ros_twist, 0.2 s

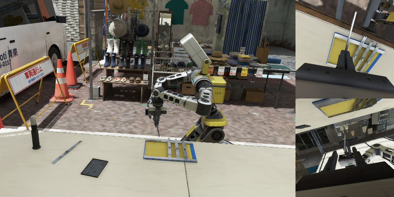R 380 287 910, -12 99 1, -99 -12 1, 46. L 365 379 909, 0 -1 -100, -99 -12 0, 4. Base. Camera 383 1839 1608, 3 -94 -34, -100 -5 5

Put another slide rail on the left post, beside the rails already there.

right_twist: {linear: {x: -0.001, y: 0.002, z: 0.001}, angular: {x: -0.04, y: -0.01, z: 0.00}}
right_gripper: {position: 0.006}
left_twist: {linear: {x: 0.000, y: 0.000, z: 0.000}, angular: {x: 0.00, y: 0.00, z: 0.00}}
left_gripper: {position: 0.000}
cmd_vel: {linear: {x: 0.000, y: 0.000}, angular: {z: 0.00}}
